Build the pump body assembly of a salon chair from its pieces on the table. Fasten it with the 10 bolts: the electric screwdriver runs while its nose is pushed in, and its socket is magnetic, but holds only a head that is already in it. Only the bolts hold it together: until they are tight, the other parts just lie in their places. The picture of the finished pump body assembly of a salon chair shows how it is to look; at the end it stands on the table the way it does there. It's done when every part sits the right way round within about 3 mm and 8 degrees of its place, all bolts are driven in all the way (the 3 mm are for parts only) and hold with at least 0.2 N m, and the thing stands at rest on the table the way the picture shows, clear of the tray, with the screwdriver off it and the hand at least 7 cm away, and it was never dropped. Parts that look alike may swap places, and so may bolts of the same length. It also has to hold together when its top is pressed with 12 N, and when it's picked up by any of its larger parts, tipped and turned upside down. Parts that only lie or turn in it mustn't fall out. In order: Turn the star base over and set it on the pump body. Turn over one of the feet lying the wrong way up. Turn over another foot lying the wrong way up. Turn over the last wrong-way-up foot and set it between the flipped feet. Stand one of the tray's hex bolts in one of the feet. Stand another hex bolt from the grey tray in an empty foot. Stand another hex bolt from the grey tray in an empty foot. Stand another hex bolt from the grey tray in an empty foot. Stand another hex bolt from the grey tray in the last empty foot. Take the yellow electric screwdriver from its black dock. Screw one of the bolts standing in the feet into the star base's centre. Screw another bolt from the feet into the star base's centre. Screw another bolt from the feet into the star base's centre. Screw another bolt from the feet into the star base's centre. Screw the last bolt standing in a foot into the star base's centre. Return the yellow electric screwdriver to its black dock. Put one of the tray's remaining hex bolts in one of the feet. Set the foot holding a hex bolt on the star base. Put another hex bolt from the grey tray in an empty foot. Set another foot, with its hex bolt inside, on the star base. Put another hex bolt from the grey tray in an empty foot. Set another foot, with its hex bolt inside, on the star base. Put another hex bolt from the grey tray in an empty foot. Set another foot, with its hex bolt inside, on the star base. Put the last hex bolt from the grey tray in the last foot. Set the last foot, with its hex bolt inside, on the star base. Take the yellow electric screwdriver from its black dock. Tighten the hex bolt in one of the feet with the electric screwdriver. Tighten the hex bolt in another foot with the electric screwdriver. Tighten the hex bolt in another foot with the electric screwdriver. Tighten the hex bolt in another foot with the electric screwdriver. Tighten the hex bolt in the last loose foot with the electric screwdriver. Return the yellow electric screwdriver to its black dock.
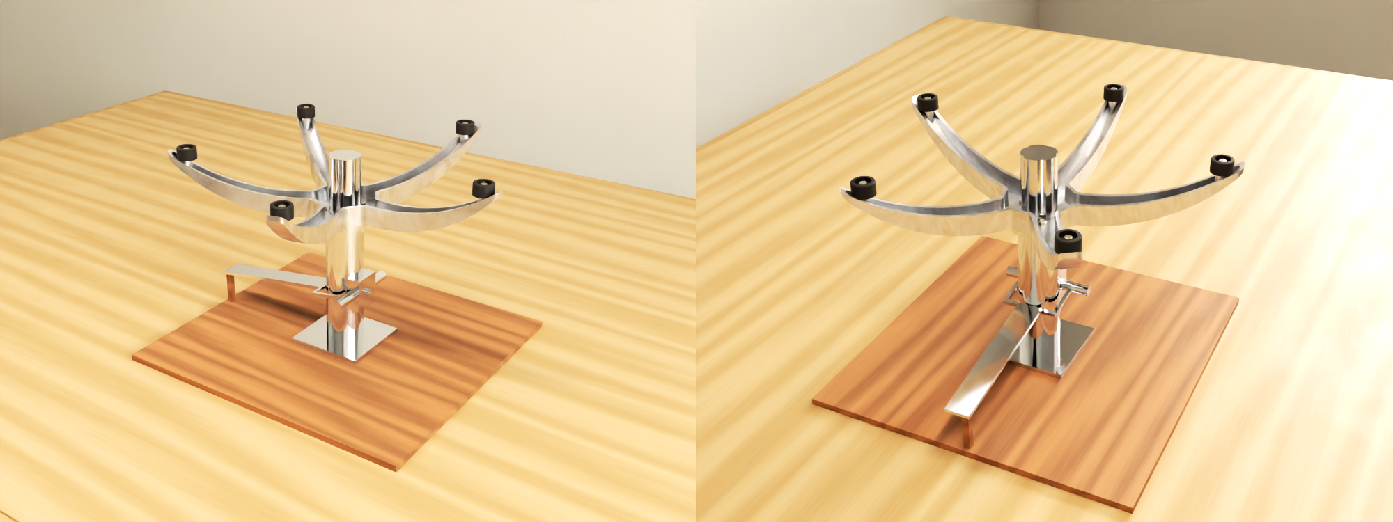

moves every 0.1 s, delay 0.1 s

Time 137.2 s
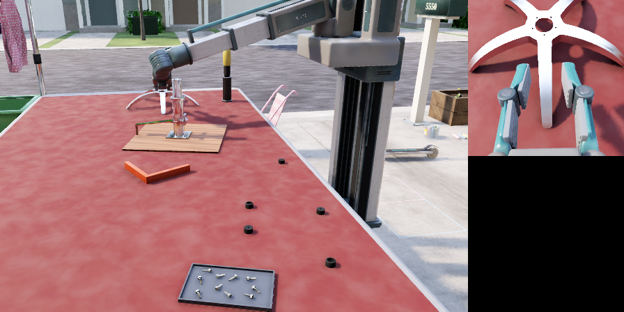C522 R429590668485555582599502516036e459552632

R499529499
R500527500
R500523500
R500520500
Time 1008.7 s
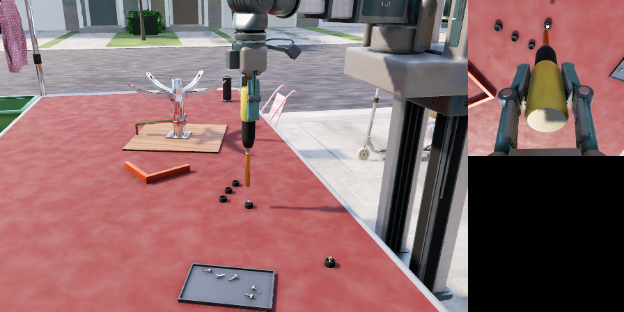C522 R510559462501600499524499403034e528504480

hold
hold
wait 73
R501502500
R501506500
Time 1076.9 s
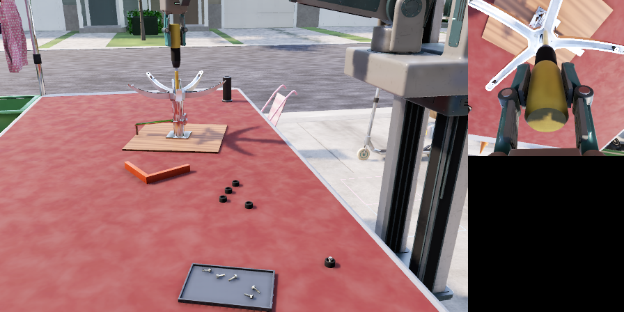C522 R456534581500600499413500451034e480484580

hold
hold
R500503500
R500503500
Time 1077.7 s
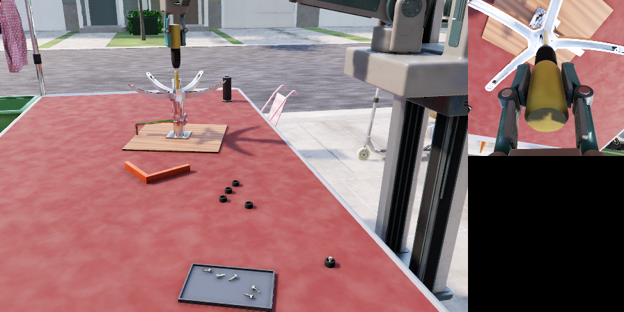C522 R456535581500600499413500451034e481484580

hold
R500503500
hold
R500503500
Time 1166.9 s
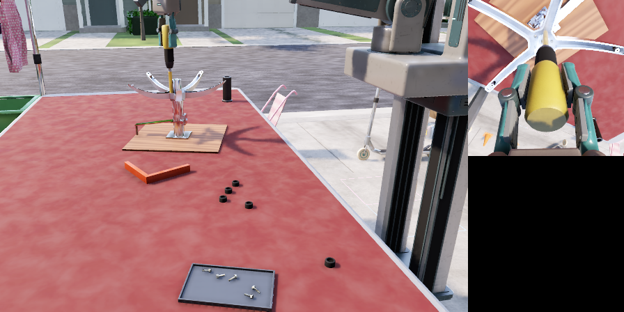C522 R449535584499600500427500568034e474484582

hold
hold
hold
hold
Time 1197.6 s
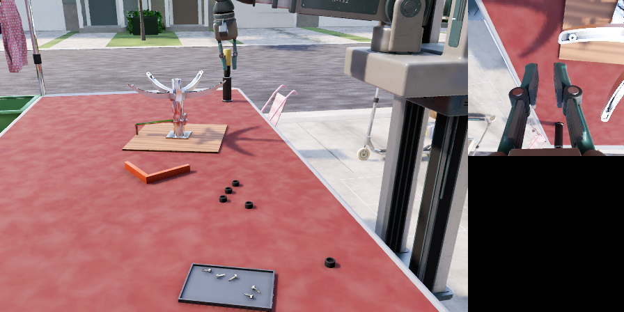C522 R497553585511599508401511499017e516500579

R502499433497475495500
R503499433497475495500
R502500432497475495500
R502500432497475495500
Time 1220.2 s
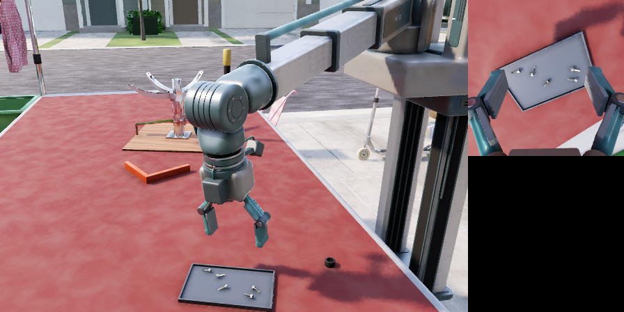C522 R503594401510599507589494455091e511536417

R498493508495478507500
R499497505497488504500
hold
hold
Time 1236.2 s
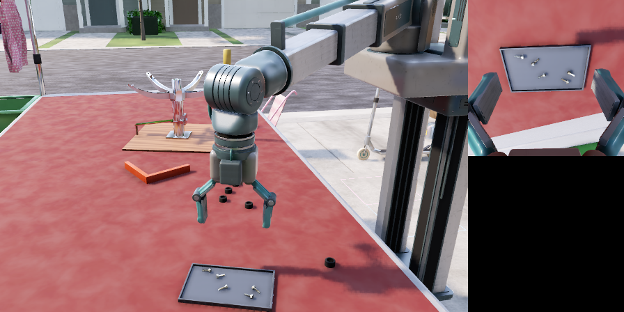C522 R502590404500600500599500484096e516532424

R498510484500531501460
R499516483500539501460
R499518484500543500460
R498519485499544500500
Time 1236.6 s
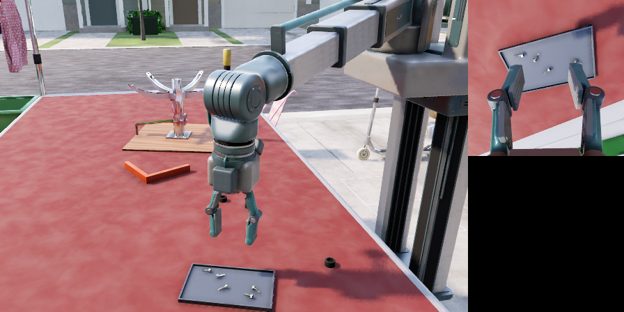C522 R502593399499600500590501457043e516534419

R498519486499544501500
R498520487499542501500
R499522487499540501500
R499522490499531500500
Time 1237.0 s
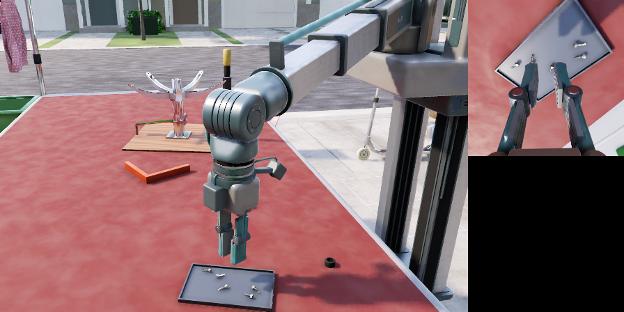C522 R501599394499600500560501420018e516540415

R500522493499521500500
R500516496
hold
hold
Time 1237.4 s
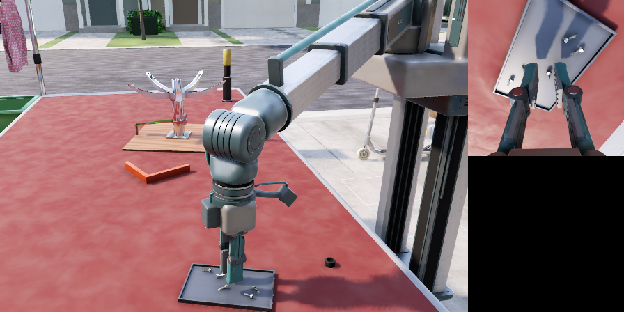C522 R501606392498600499535500406018e516546412

hold
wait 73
R500500500500501500492
R500501499500500500500
R499503498501499500500
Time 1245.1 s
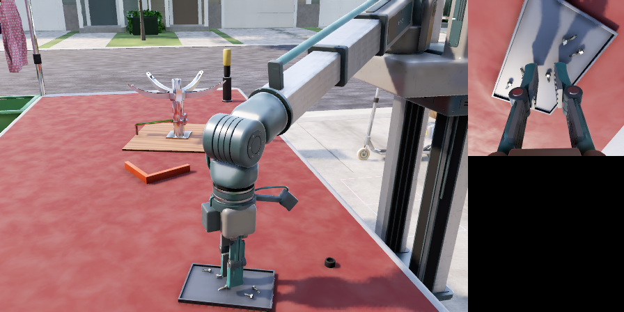C522 R501606391498600499534500406018e516547412

R499505498501498500500
R500507499
R500508499
R500507500
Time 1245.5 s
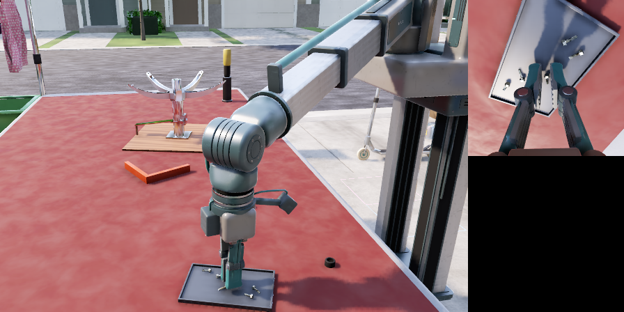C522 R501608391498600500535501406009e515548411

R500505499
R500504500
R500502500499500500491
hold
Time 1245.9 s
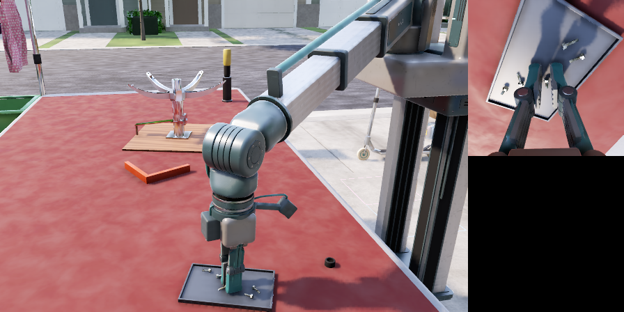C522 R501610391498600500535500406009e515550411

hold
hold
hold
hold
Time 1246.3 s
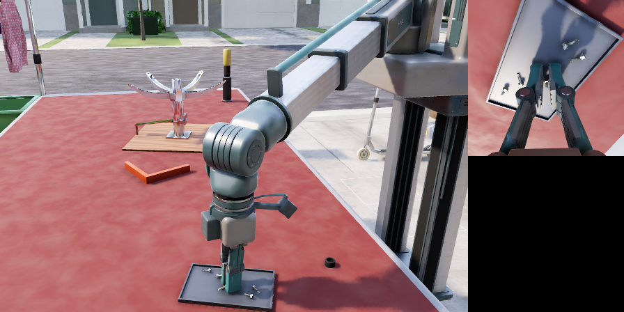C522 R501610391498600499535500406006e515550412

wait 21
R501500500
R505493502499502498500
R512486506498505494500
R522483511494511486500
R531485516491517478500
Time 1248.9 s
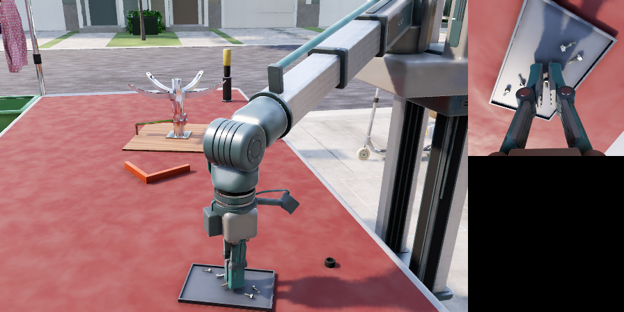C522 R503607392502600498533498405006e516548413

R535489518490522471500
R535491518490525466500
R534493517490525463500
R532493516491525461500
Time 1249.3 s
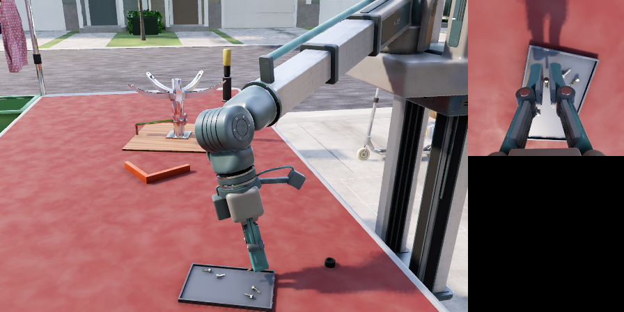C522 R513604397529594485507482402006e513546424

R531493515492524460500
R531492515493523460500
R531493515493521459500
R531493515494519459500
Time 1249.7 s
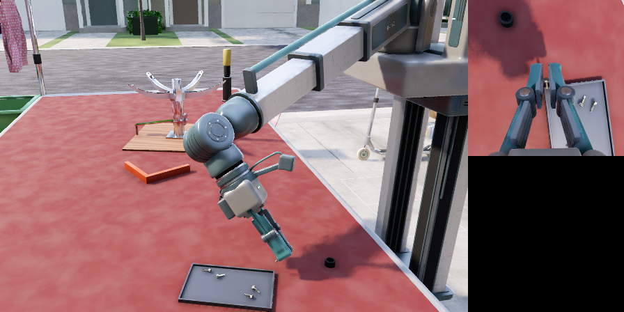C522 R523602403559573466472479406006e506554438

R532495515495517460500
R534496514496514461500
R534500512497511466500
R532505509498508472500
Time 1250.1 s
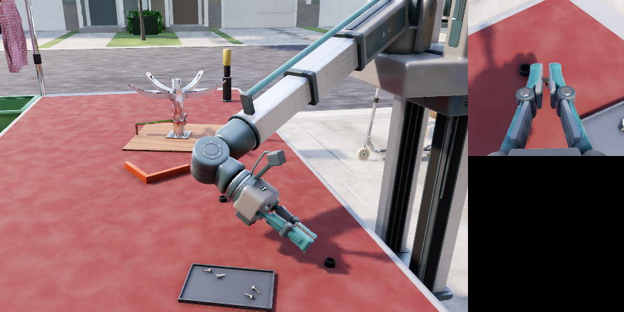C522 R534601408578537449447494415006e508572453

R526511504499505482500
R520513499
R511510497
hold
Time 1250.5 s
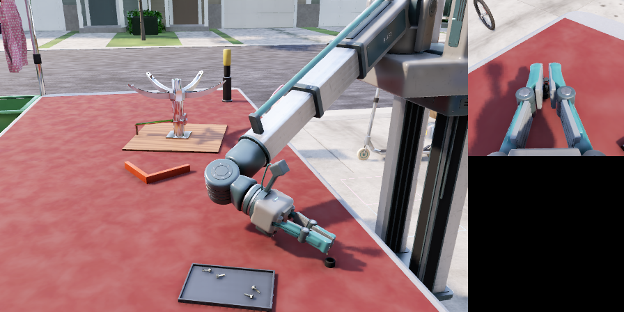C522 R541604409580524445443502418006e512580456

R501503499
hold
hold
hold
hold
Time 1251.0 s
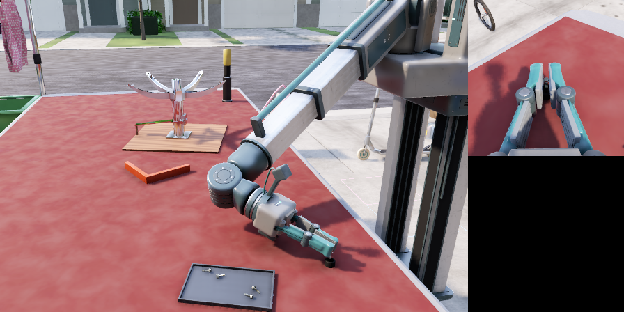C522 R541605409580524445443502418006e513582456

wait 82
R500501501
R500503501
R501504501
R501504501
R501503501
hold
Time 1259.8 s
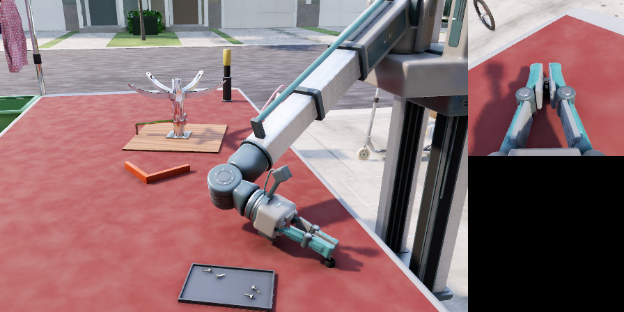C522 R541606409580524445443502418006e513583456

hold
R500501500
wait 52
R500501500
R500502500
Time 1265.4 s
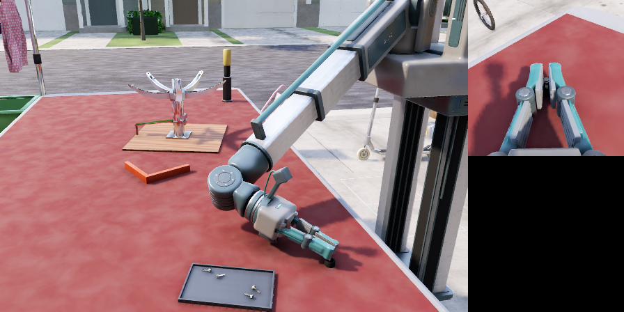C522 R542607409580524445443502418006e513583456

R500502499
R501502499
hold
R501502499
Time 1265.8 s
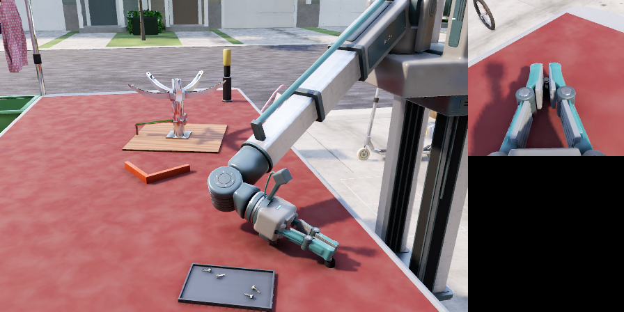C522 R542607409580524445443502418006e513584456

hold
hold
R501503499
hold
hold
R500500500
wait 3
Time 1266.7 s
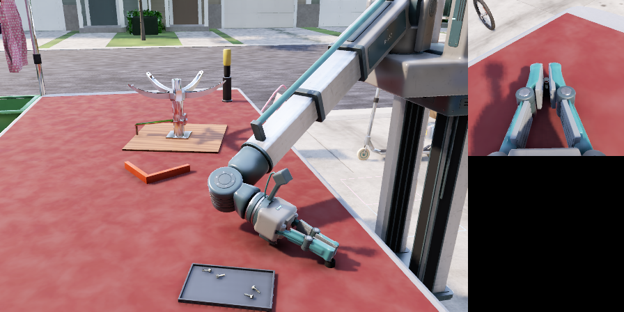C522 R542607409580524445443502418006e513584456

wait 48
R500501499
R501501499
R501501500
R501502501
R500502501
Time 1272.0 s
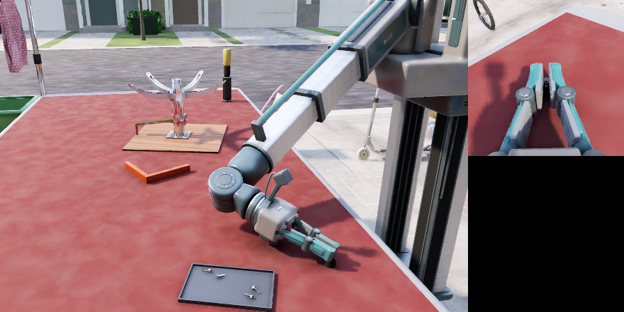C522 R542608409580524445443502418006e514584456

hold
hold
R500501500
hold
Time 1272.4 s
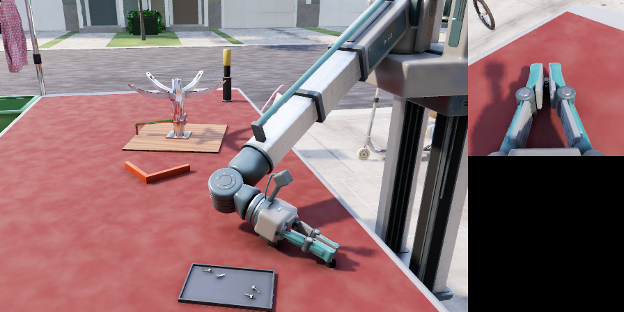C522 R542608409580524445443502418006e514584456

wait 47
R500500500500500500514
hold
hold
hold
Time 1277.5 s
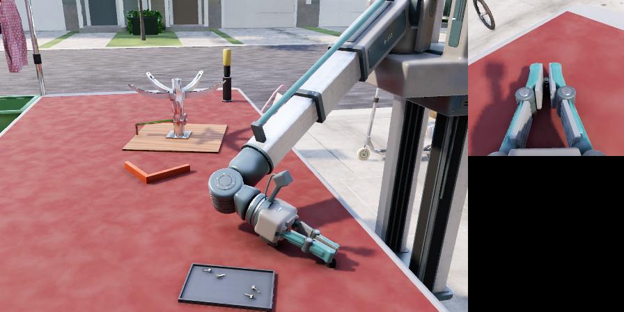C522 R542608409580524445443502418011e514585456

hold
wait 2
R499498501
R498496501
R496492502
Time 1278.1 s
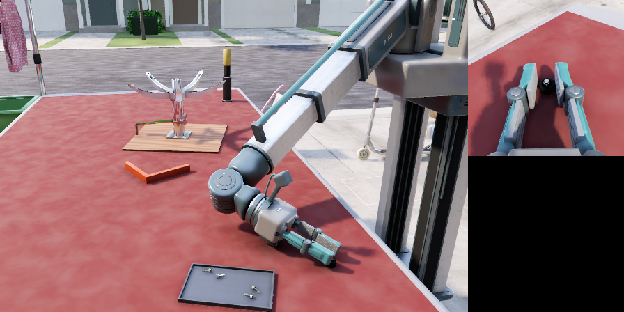C522 R542608409580524445443502418020e513584456

R494488504
R495489504
hold
hold
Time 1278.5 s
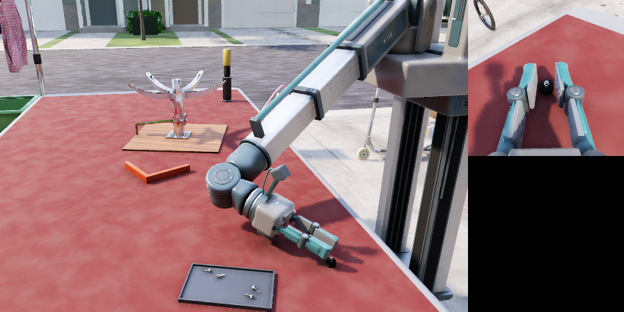C522 R541605410580524445443502418020e512582457

R499499500
hold
hold
hold
hold
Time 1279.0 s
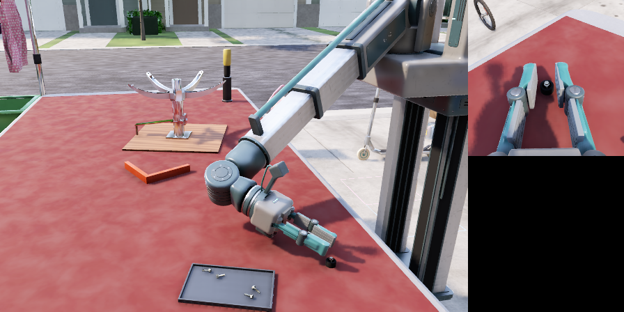C522 R540604410580524445443502418020e512581457

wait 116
R501495500497498504500
R501490500494496510512
R502488500490492520500
R502491500486489528500
R502495500483485533500
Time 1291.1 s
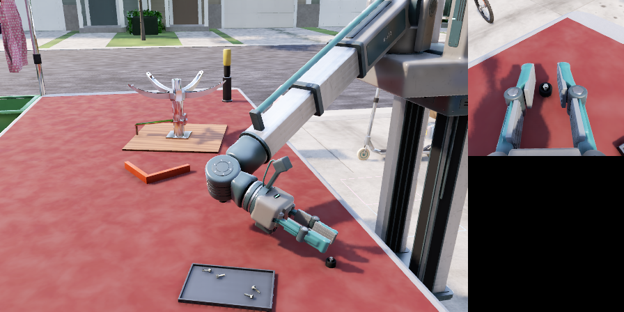C522 R540602410580528447446493416032e512577456

R502498499482483536500
R502499499481480536500
R502500499482478536500
R501500500483477535500
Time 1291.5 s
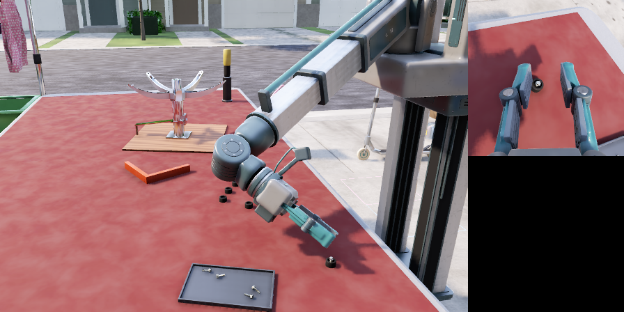C522 R542600410573550454475456414032e517564453

R501500500483475534500
R501501500484474533500
R501501499485472532500
R500501499486471532500
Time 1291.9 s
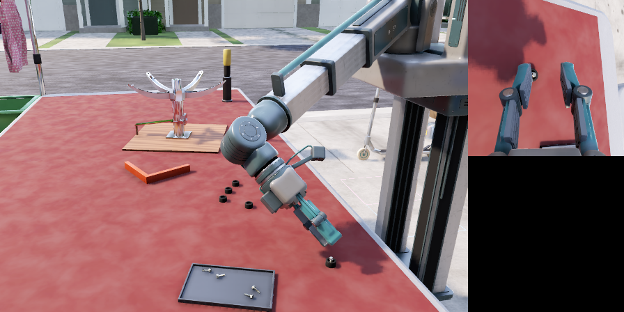C522 R542600410564565460512440421032e522558450

R501500499487470531500
R501500499487469530500
R501499500488467530500
R501500499490466529500
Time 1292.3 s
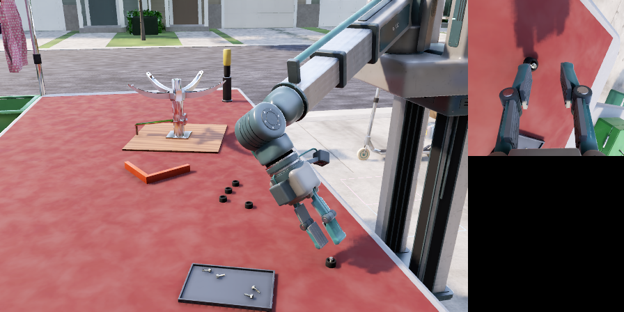C522 R543600410551580468556441442032e529550447

R501500499491465528500
R501500499492465527500
R500500499493464527500
R500500499494463526500
